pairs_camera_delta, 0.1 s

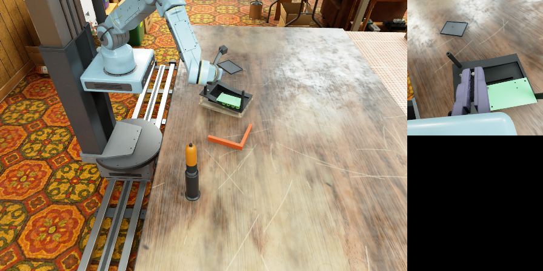R 69 -246 1130, 45 -18 88, 86 35 -37, 6. Base. Camera 1508, 0 -72 -69

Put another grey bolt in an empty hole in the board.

position x=-7 y=+39 z=-11 rotation rx=+6.3 ry=+12.2 rz=+5.4 grip=-2
